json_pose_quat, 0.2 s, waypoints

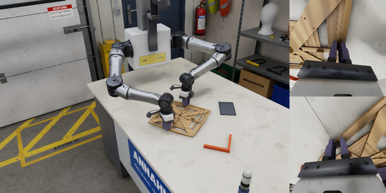R 617 -125 26, 0 0 -100, -100 5 0, 16. L 438 95 28, 0 0 -100, -53 85 0, 10. Base. Camera 1651 -568 896, -82 26 -51, 33 94 -6
{"right": {"position": [0.617, -0.125, 0.026], "rotation": [0.001, -0.689, 0.725, 0.002], "gripper": 0.016}, "left": {"position": [0.438, 0.095, 0.028], "rotation": [0.000, 0.278, -0.961, 0.000], "gripper": 0.010}, "base": [0.000, 0.000, 0.000]}

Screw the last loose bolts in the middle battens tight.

{"right": {"position": [0.617, -0.125, 0.027], "rotation": [0.002, -0.689, 0.725, 0.002]}, "left": {"position": [0.444, 0.091, 0.028], "rotation": [0.000, 0.502, -0.865, 0.001]}}
